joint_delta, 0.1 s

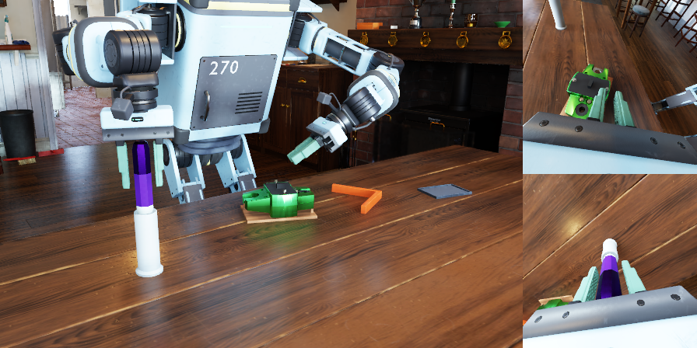R joints 98 51 -72 57 -101 92 -154, 586 -494 171, -1 1 -100, -37 -93 -1, 43. L joints 89 23 -88 84 121 -49 110, 454 -63 121, -26 -78 -57, -95 32 0, 16. Torso joints 447. Base. Camera 1346 -773 405, -79 54 -28, 57 82 0

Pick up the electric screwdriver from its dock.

R512503502508500513504460 L506552495533521493477500 T498 B500500500
